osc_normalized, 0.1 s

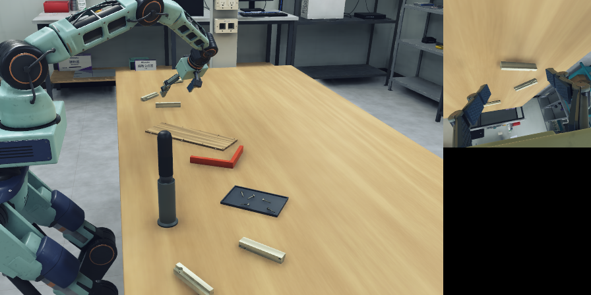R 476 537 838, -30 61 -73, -90 -44 1, 114. Base. Camera 264 -1148 1330, 21 89 -40, 97 -22 2

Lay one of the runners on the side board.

[0.005, 0.122, 0.006, 0.082, 0.036, -0.042, -0.66, 0.000, 0.000, 0.000]
